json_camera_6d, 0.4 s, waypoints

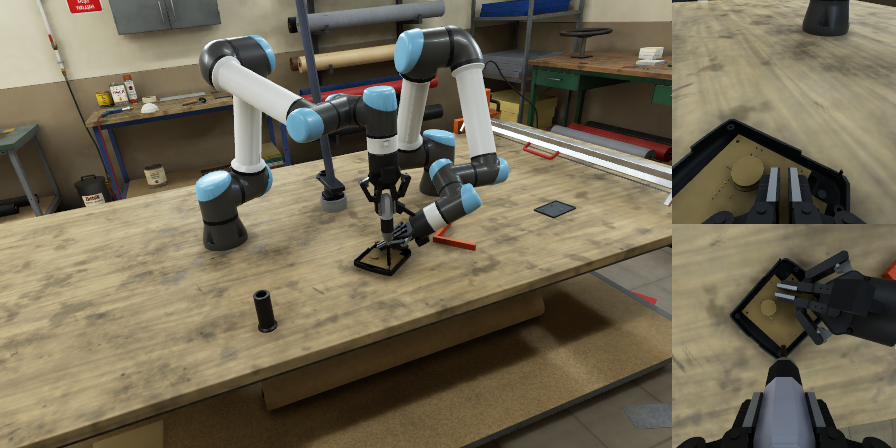R 131 -49 1133, 10 89 45, 98 -16 9, 31. L 147 61 1293, -81 48 33, 9 -46 88, 6. Camera 684, -9 -89 -45
{"right": {"position": [0.131, -0.049, 1.133], "rotation": [-0.149, -0.431, 0.890, 0.983, -0.158, 0.088], "gripper": 0.031}, "left": {"position": [0.147, 0.061, 1.293], "rotation": [-0.579, -0.745, -0.332, 0.086, -0.460, 0.884], "gripper": 0.006}}

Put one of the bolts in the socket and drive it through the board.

{"right": {"position": [0.131, -0.047, 1.135], "rotation": [-0.148, -0.431, 0.890, 0.984, -0.157, 0.088], "gripper": 0.022}, "left": {"position": [0.147, 0.061, 1.293], "rotation": [-0.577, -0.746, -0.332, 0.087, -0.460, 0.884], "gripper": 0.008}}
